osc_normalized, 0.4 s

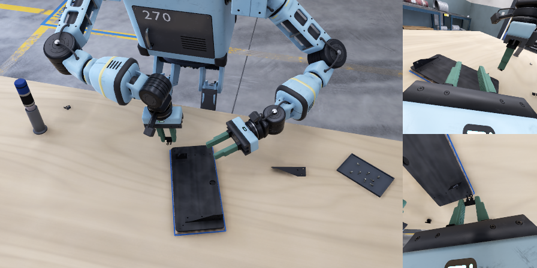R 413 65 88, -12 8 -99, 14 -99 -10, 24. L 448 217 111, 63 -76 -16, -77 -64 -1, 38. Base. Camera 1184 347 959, -67 -15 -72, -23 97 1

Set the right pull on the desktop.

[-0.088, 0.079, -0.049, -0.135, -0.128, 0.273, 0.67, 0.000, 0.000, 0.000, 0.000, 0.000, 0.000, 0.30, 0.000, 0.000, 0.000]
